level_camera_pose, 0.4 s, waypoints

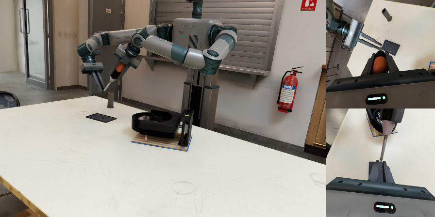R -315 307 1434, 48 79 -37, -60 -1 -80, 15. L -237 208 1373, -51 76 40, 85 51 12, 35. Base. Camera 475, 2 26 97, 100 -8 0
R421577608548579463440499420015 L441552593449576540585551512035 B500500500

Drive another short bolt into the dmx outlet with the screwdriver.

R421576609548579463440499420016 L441552593449576540585551512025
